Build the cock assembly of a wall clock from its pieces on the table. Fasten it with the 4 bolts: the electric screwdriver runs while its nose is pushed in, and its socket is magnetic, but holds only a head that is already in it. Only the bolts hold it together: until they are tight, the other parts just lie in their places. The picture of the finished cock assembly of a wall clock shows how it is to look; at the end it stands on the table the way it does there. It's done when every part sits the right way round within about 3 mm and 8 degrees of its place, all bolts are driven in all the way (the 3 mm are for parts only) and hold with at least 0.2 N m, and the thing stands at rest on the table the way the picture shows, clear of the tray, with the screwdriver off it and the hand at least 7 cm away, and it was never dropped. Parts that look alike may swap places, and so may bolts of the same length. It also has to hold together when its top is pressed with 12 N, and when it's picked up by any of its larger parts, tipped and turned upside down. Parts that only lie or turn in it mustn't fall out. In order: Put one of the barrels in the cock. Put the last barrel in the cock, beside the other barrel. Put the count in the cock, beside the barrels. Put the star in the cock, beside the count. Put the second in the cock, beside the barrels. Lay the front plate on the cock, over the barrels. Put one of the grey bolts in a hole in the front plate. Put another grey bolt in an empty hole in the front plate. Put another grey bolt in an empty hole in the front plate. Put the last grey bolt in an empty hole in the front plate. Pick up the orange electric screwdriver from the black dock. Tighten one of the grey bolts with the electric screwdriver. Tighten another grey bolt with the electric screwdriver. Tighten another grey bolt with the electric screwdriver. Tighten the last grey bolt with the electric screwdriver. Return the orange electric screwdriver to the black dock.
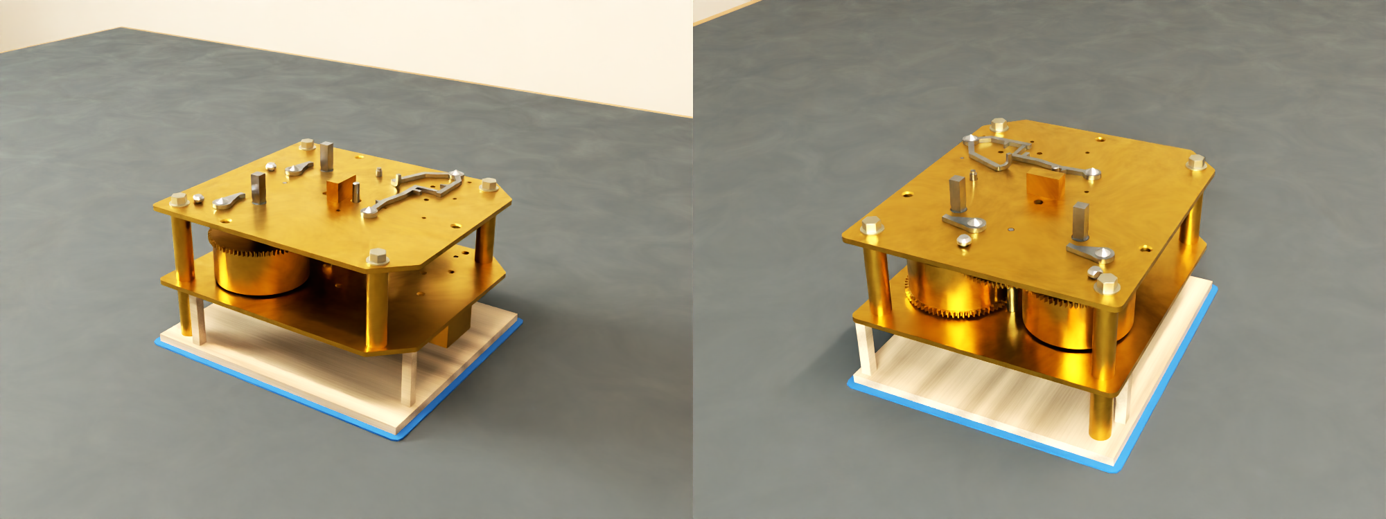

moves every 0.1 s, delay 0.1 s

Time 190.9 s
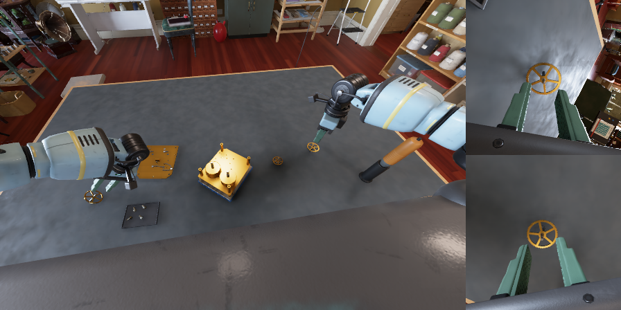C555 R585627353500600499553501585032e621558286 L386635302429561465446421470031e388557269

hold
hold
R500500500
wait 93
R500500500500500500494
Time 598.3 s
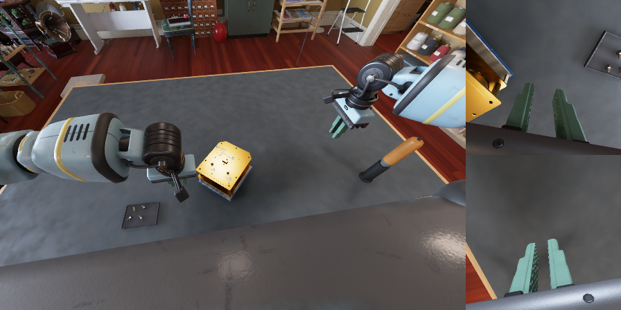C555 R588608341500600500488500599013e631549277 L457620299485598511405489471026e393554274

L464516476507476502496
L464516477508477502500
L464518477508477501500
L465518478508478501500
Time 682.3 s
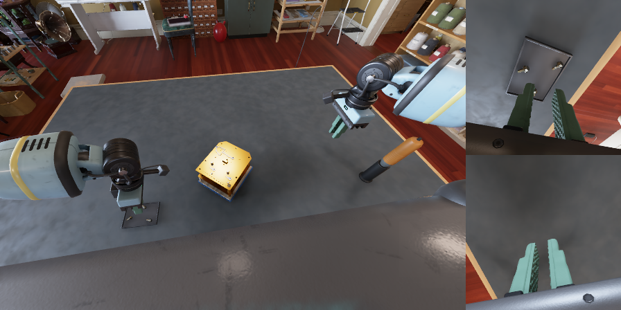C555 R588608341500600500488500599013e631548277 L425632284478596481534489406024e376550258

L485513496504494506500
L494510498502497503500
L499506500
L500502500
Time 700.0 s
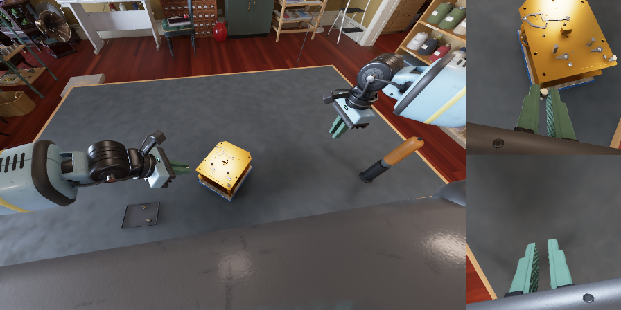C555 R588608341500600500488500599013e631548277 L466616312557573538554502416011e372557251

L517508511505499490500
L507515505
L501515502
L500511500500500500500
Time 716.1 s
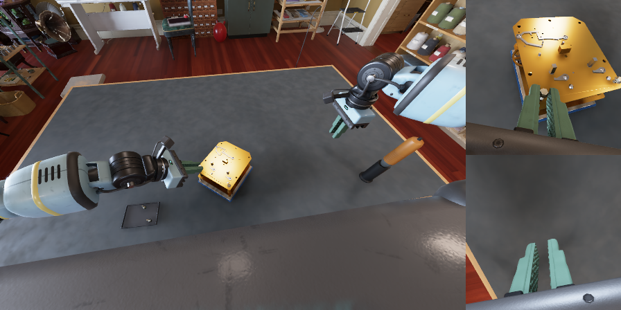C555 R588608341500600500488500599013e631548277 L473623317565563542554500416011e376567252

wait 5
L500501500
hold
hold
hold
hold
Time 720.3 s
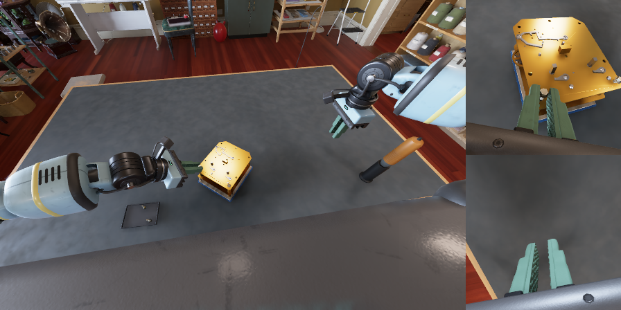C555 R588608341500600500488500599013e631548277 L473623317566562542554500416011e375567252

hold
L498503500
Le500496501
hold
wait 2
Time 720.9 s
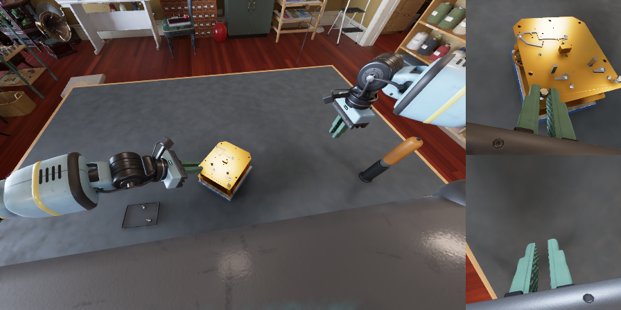C555 R588608341500600500488500599013e630548277 L472623317565563542554500416011e375566253

L500500500
hold
hold
hold
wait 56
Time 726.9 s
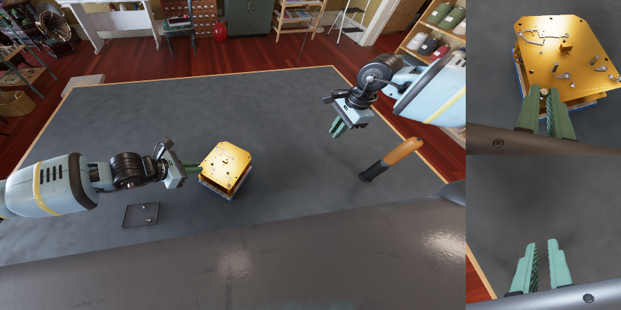C555 R588608341500600500488500599013e631548277 L473624317565563542554500416011e376566253

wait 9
L500500500500500500514
L500500500500500500506
hold
hold
hold
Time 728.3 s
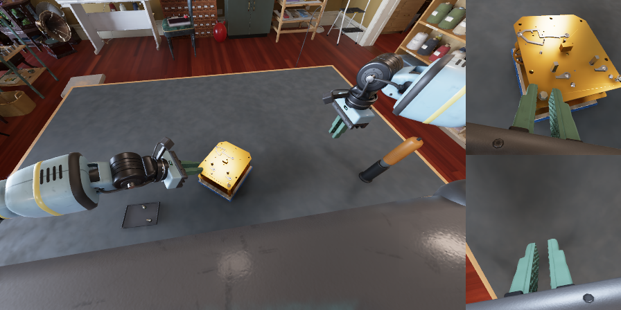C555 R588608341500600500488500599013e631548277 L473624317565563542554500416017e376566253

L499497499
L497493498
L495489497
L494486497
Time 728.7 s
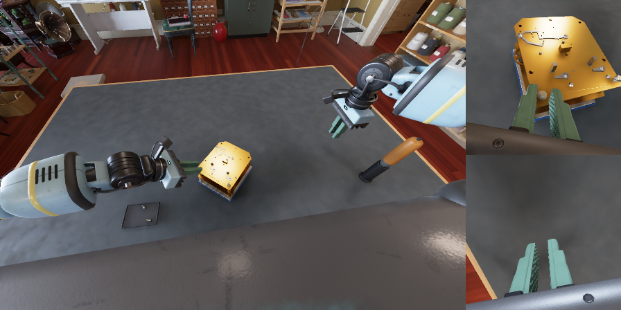C555 R588608341500600500488500599013e631548277 L472622316565563542554500416017e375565252

L494484496
L495486497
L497490498
L498494499
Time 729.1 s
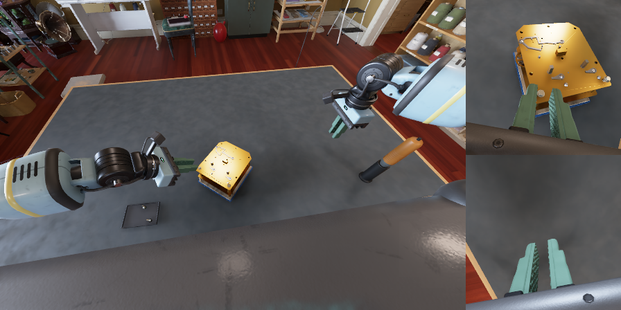C555 R588608341500600500488500599013e631548277 L469616315565563542554500416017e372562250

hold
hold
L500500500
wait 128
L498501498501501502500
L495503497501502505505
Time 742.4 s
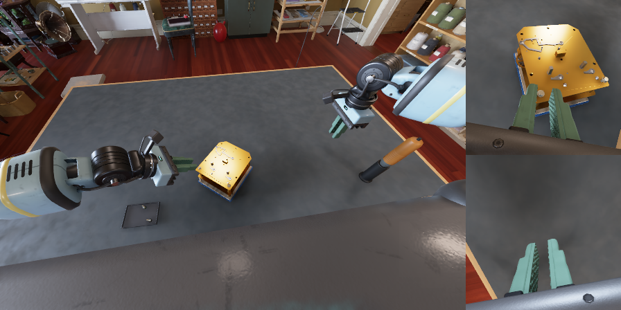C555 R588608341500600500488500599013e631548277 L469615315565563542554500416017e372561249

L489506494502505511500
L484508490504508517500e497487501
L479511486505511522500
L476512485504513525500
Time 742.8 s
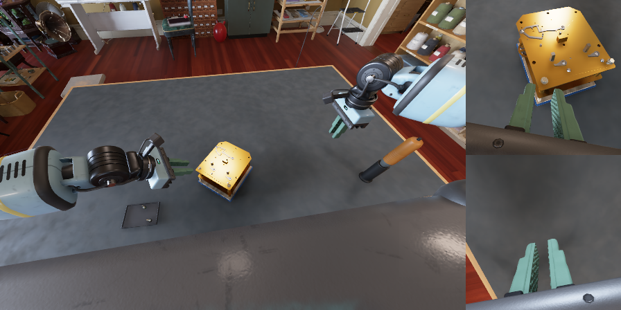C555 R588608341500600500488500599013e631548277 L465617312558571540547511413022e371558249

L474513484503514527500
L474513484502515527500
L474512483501516526505e502486507
L473512482500516526500
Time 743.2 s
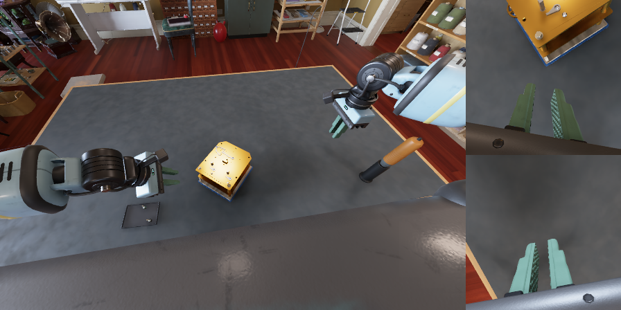C555 R588608341500600500488500599013e631548277 L454622305535587535520530407022e370552250

L472512482498516526497
L472511483497517525500
L472511483495517525500
L472511484494517524500e509491513
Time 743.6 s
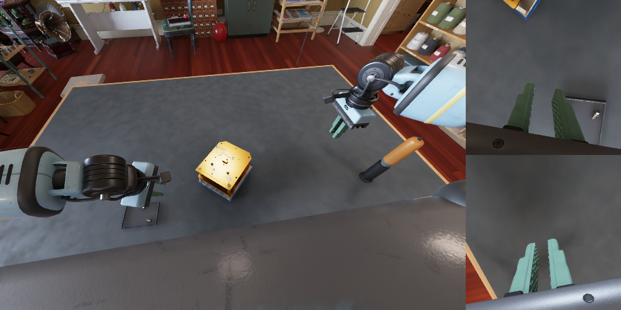C555 R588608341500600500488500599013e631548277 L442627297508596528485529406024e372548253

L474512485493517523500
L477514486493515521500
L482515488494512517500
L487514491495508512500
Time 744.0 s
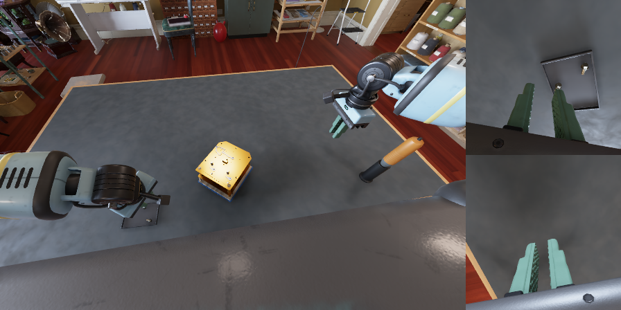C555 R588608341500600500488500599013e631548277 L431632291481596521455510411024e375546258

L492512494497504506500
L497510497499502502500
hold
L500502500
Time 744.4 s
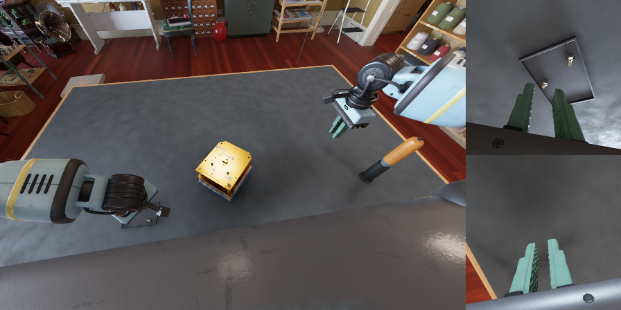C555 R588608341500600500488500599013e631548276 L427638288471594518447500415024e378548261

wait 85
L500500500500500500503
L499501501
L498503501500500500493
L496505502
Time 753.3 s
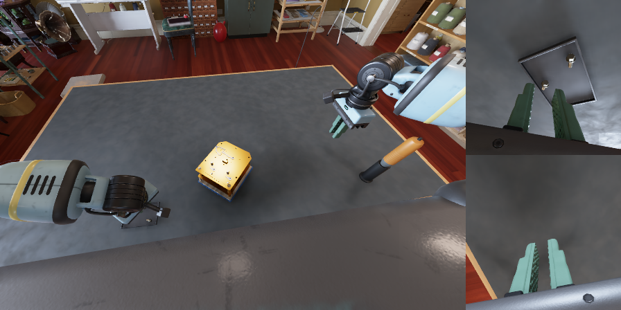C555 R588608341500600500488500599013e631548277 L426638288472594518447500415024e378548261

L495507502500500501491
L495508501
L495508501
L496508501
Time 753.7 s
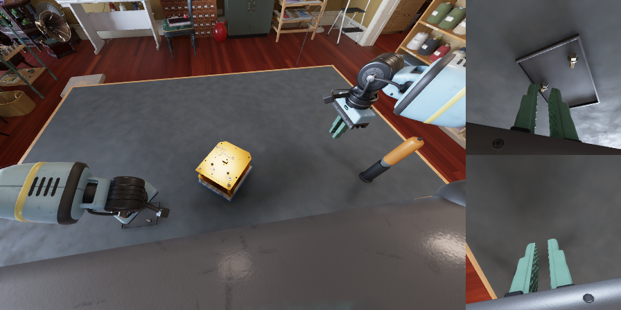C555 R588608341500600500488500599013e631548277 L425641289471594518447500415015e378549260

L497507501
L498506501
L499504501
L500503500e498506496
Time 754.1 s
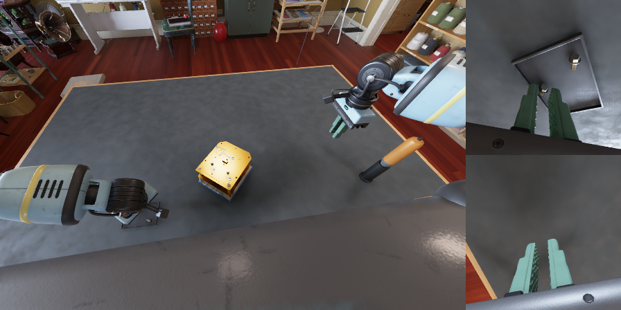C555 R588608341500600500488500599013e631548277 L423644289471594518447500415015e377551260

L499501499
L498500498e496504494
L499499498
L499500498
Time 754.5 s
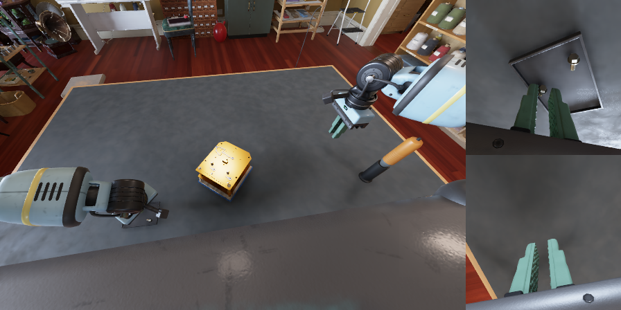C555 R588608341500600500488500599013e631548277 L423645289471594518447500415015e377553258

L499500499
hold
hold
hold
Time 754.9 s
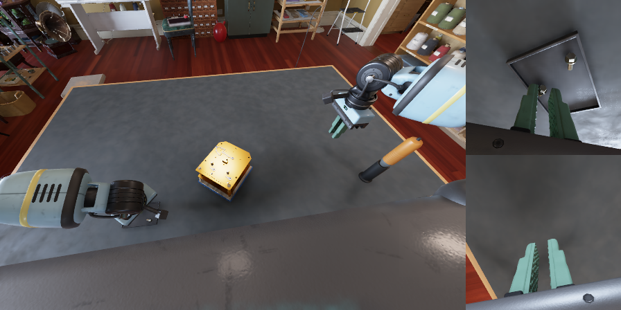C555 R588609341500600500488500599013e631548277 L422645289471594518447500415015e376554258

hold
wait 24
L500502500
L500503500
L501503500
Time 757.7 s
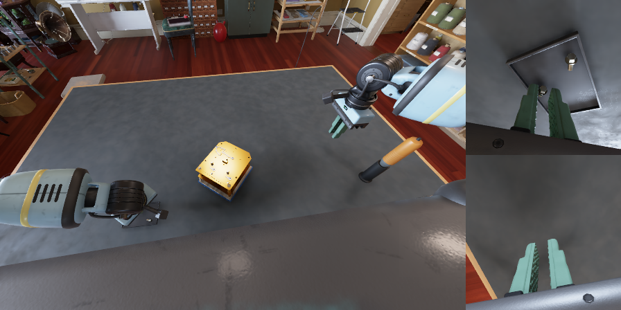C555 R588609341500600500488500599013e631548277 L422646289471594518447500415015e376554258

L501503501
L501503501
L501502501
L501502501500500499485
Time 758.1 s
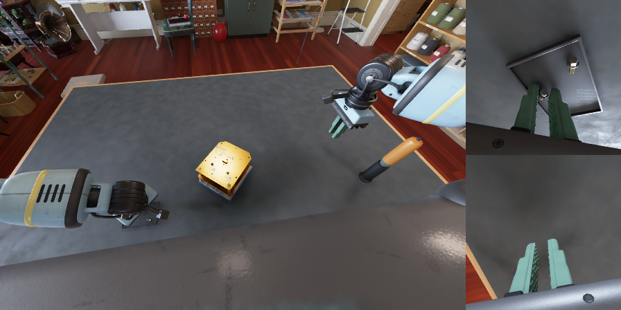C555 R588608341500600500488500599013e630548277 L423647289471594518447500415015e377555258

hold
hold
L500501500500500500500
hold
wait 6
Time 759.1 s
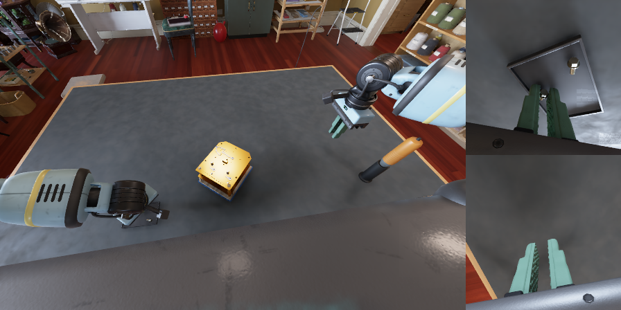C555 R588609341500600500488500599013e631548277 L423647289471594518447500415011e377555258

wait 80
L501499502500500499500
L504494504501498497500
L511486510503495494500
L520477517505492490500
L527474523505489485500
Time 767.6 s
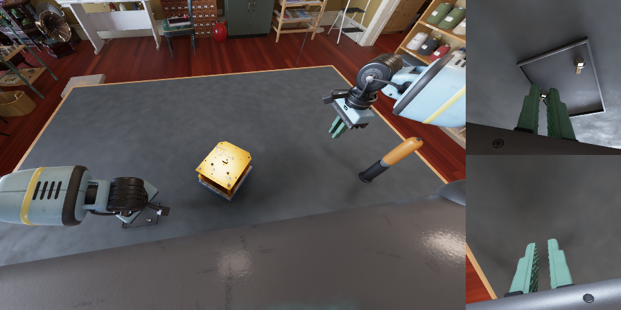C555 R588608341500600500488500599013e631548277 L425644291475595519450504414011e376553258

L532476526506486482500
L535478528506485481500
L537478530505485480500e505498507
L538478531505485479500
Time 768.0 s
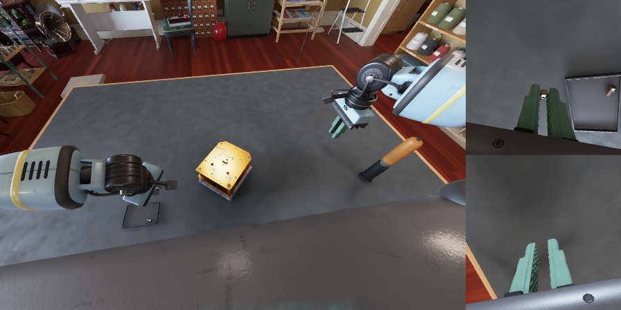C555 R588608341500600500488500599013e631548277 L438633302494597524471522407011e376552259

L538477532504485478500
L537477531502485478500
L537477531501486478500
L538479531501486478500e511505511
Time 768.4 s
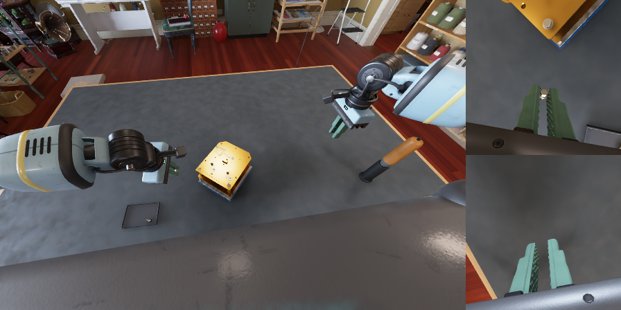C555 R588608341500600500488500599013e631548277 L455623315518593530502531405011e379552262

L538482531500486477500
L538486532499486477500
L539491532497486476500
L539496532496486475500
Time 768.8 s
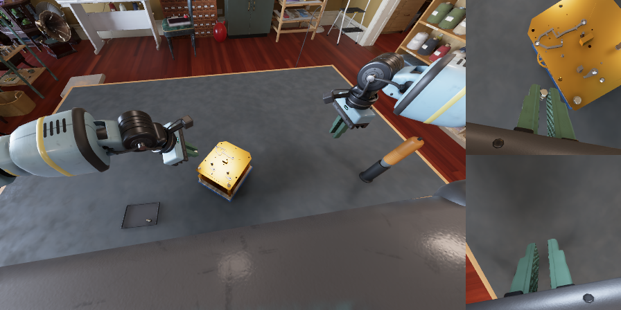C555 R588608341500600500488500599013e631548276 L471615329541584536531524408011e385556267

L538498532496487475500
L533502528496490478500e522521509
L524508521497493484500
L513513513498495491500
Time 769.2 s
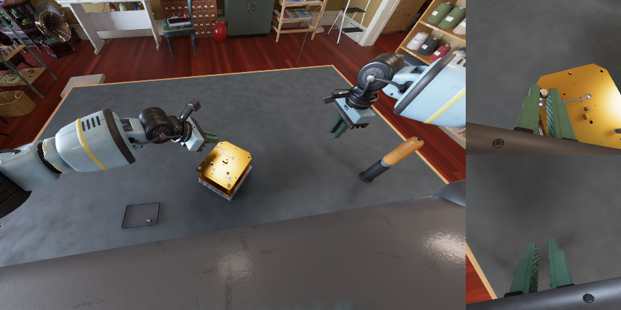C555 R588608341500600500488500599013e631548277 L487614342562568540553503415011e395566271

L504517504499498496500
L500515500
L499512499
L500507500
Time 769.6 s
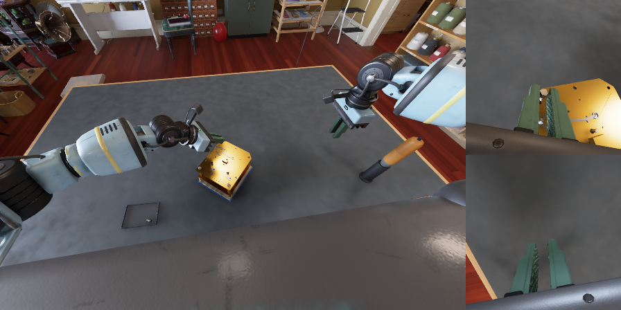C555 R588608341500600500488500599013e631548277 L490620345566563542556496417011e398571272

hold
L500501500
hold
hold
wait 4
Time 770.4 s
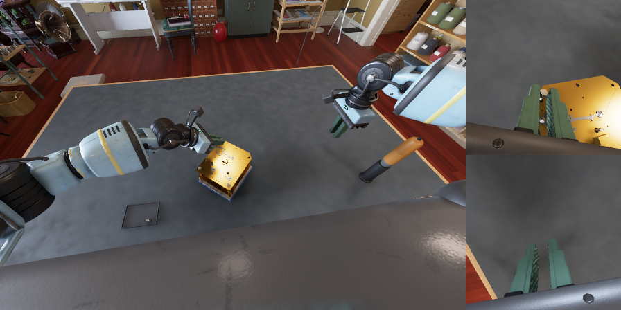C555 R588608341500600500488500599013e631548277 L490622345565563542556497417011e399572271

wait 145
L500501499
hold
L500501499
hold
hold
hold
hold
hold
hold
L500501500
L499503500
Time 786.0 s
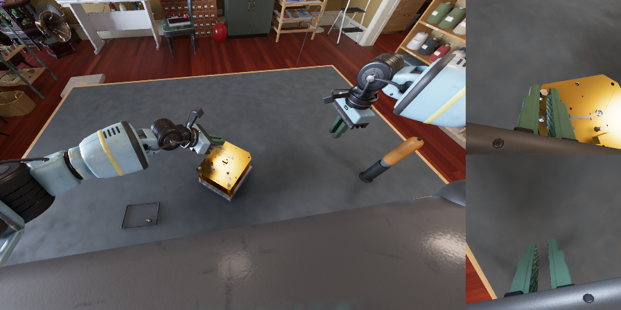C555 R588608341500600500488500599013e631548277 L490622345565563542556497417011e398572271

L500504500
hold
hold
hold
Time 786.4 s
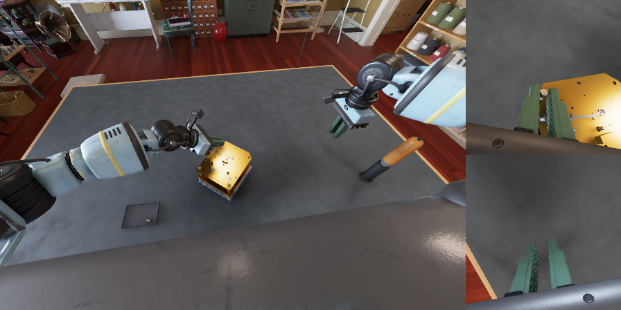C555 R588608341500600500488500599013e631548277 L490623345565563542556497417011e399573271

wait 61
L500500500500500500515
L500500500500500500506
hold
hold
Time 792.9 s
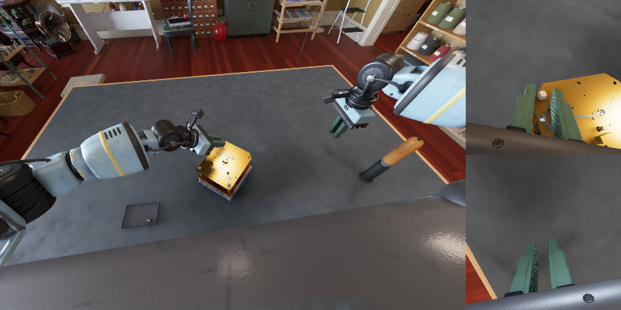C555 R588608341500600500488500599013e631548277 L490623345565563542556497417023e399573271

hold
L499498499
L497495498
L496490498
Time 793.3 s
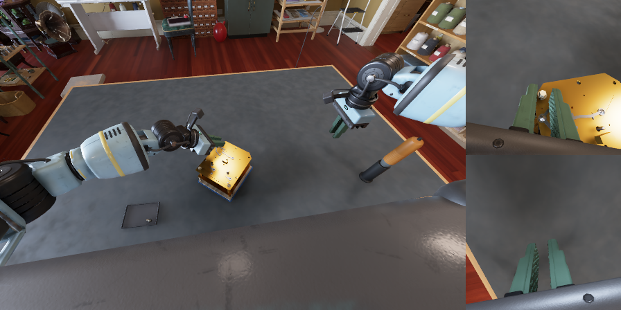C555 R588608341500600500488500599013e631548277 L490623345565563542556497417017e398573271

L495487497
L495485497
L494485497
L496488497
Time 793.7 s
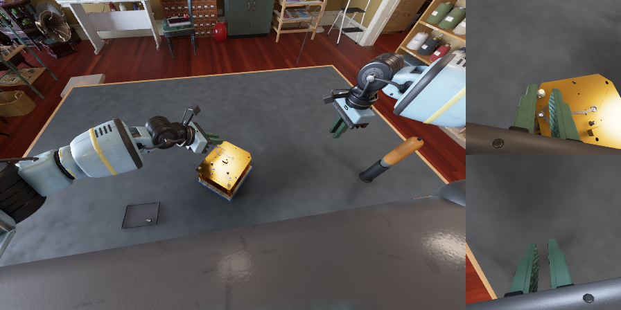C555 R588608341500600500488500599013e631548277 L488618344565563542556497417017e396570270

L497493498
L499497499
hold
hold
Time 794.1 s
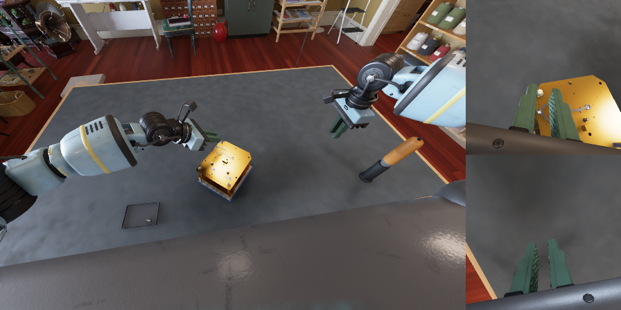C555 R588608341500600500488500599013e631548277 L487614343565563542556497417017e394569270

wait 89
L499500499
L497501496500501502500
L493501491500502506505
L486500481501504512500
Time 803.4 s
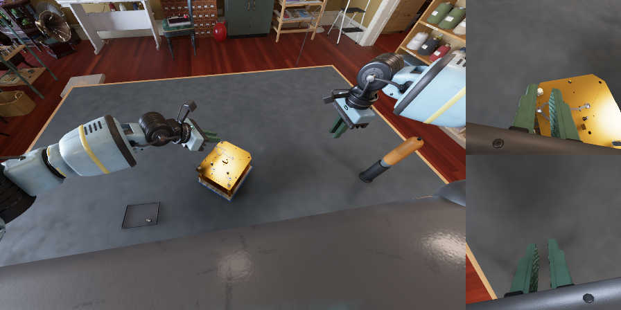C555 R588608341500600500488500599013e631548277 L486614342565564541556497417017e393568269

L478500471501506517500e484479494
L473500464501508522500
L469501460500510525500
L467506458499512526500
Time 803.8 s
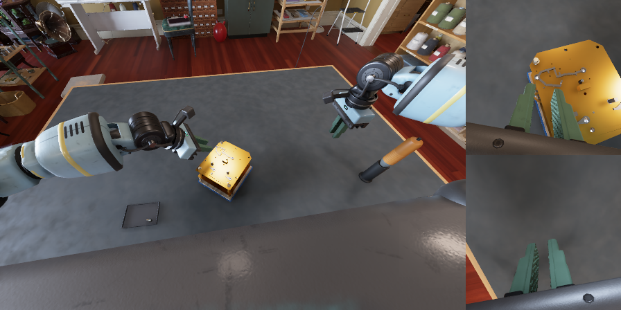C555 R588608341500600500488500599013e631548277 L478615331552577538547511413022e387561267

L466508459498512526500
L466512459497512525505
L465516459495513525500e494486498
L466520459494513525500
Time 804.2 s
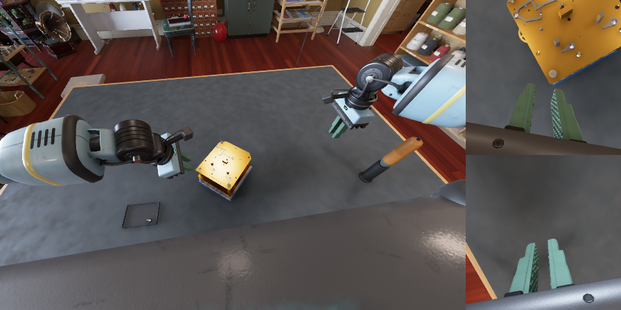C555 R588609341500600500488500599013e631548277 L464618313525592530525523406024e382554264

L467520459494513524497
L467519459493513523500
L467519459491513522500e502497502
L469519460491513521500
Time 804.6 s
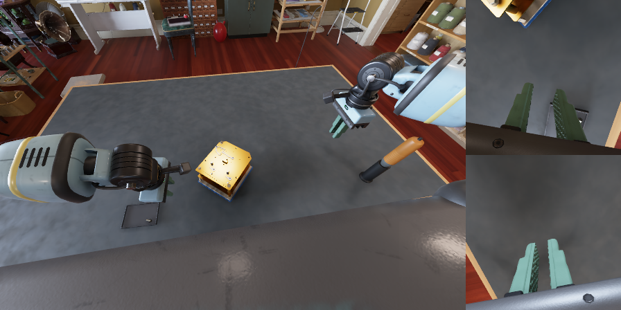C555 R588608341500600500488500599013e631548276 L449626295496598519499519402027e380551263

L471519464491512520500
L477519471492509516500
L484517480494506511500
L491514489497503506500
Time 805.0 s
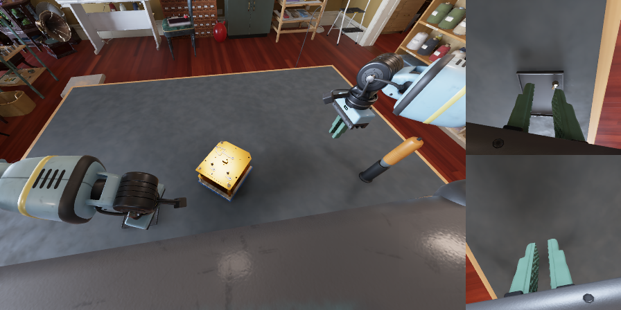C555 R588608341500600500488500599013e631548277 L437634281472595510479504402024e382552265

L497511496
hold
L500502500499500500500
hold
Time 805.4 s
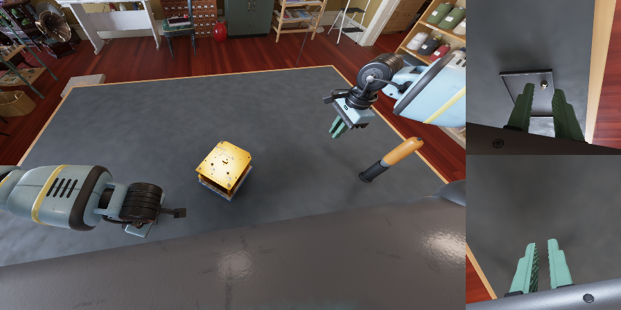C555 R588608341500600500488500599013e631548277 L435638278467594508476500403024e383555265

hold
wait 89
L500500500500500500503
L499502500
L497504500500500500493
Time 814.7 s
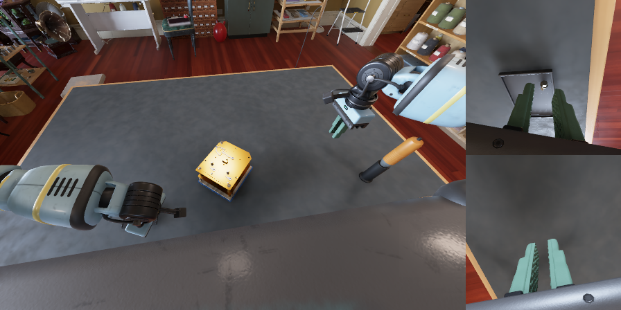C555 R588608341500600500488500599013e631548277 L435639278467594508476500403024e383555265

L495506500
L494507500500500500496
L495507500
L496507501
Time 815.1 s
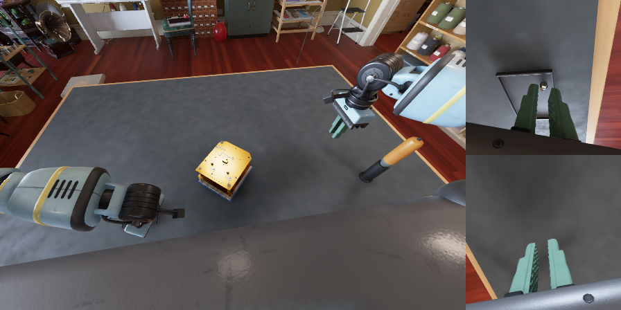C555 R588608341500600500488500599013e631548277 L433641278467594508476500403015e382556264

L497507501
L497506501
L498505501
L498504500
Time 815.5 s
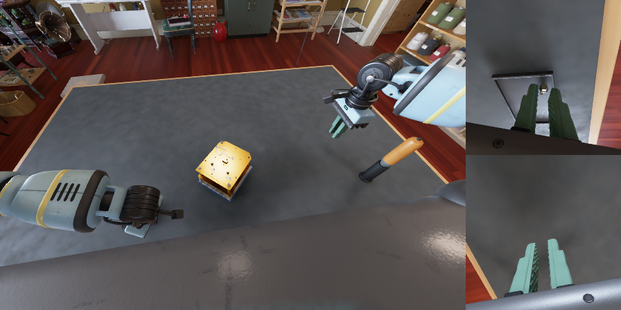C555 R588608341500600500488500599013e631548277 L432644278467594508476500403015e382557263

L499503500
L499501499
L499500498
L499499497
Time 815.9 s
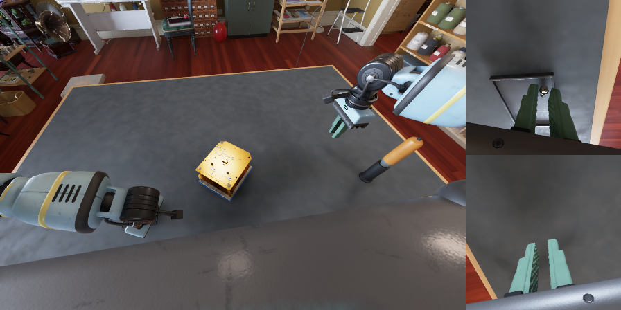C555 R588608341500600500488500599013e631548277 L431645278467594508476500403015e382558263

L499500497
L499500497e501498501
L499500497
L500499497
